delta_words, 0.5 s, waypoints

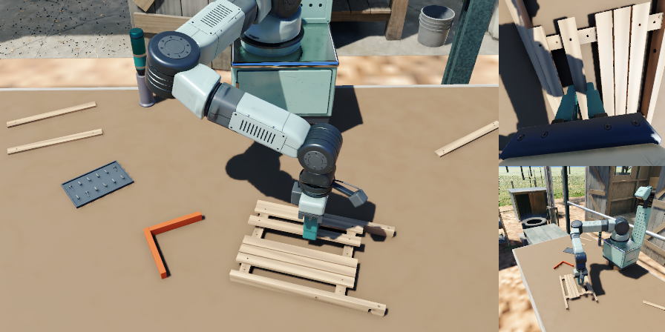R 128 871 764, 0 100 0, -27 0 -96, 21. Camera 915, 0 67 74, 100 0 0

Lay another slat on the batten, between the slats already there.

R down 7 near 1 close 10
